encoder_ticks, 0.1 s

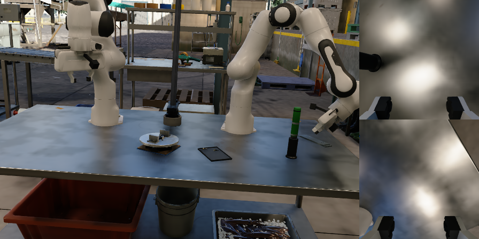R joints 59 -13 -52 130 -12 59 -35, 553 -314 1081, 0 0 -100, 76 -65 0, 54. L joints -62 22 -1 129 20 69 -19, 290 686 852, 0 -67 -74, -84 39 -36, 60. Camera 1883 150 1309, -96 -6 -27, -7 100 4
2721,1895,1462,3523,1909,2722,1646,54,1346,2294,2037,3517,2274,2837,1835,60

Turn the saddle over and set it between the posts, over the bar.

2721,1895,1462,3522,1908,2723,1646,54,1345,2208,2014,3652,2212,2597,1708,60
